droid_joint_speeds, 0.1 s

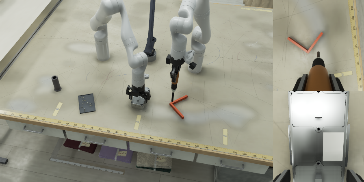R joints 37 47 -6 87 6 47 -52, 463 16 50, 0 0 -100, 13 99 0, 85. L joints 30 18 22 87 -7 76 -87, 481 220 300, 0 0 -100, 98 -19 0, 36. Camera 1592 259 1328, -68 -15 -72, -21 98 -1

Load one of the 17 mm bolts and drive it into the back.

[-0.02, -0.12, -0.01, -0.04, -0.02, 0.16, 0.03, 0.00, 0.13, -0.02, -0.04, 0.00, 0.02, 0.01, -0.17, 0.99]
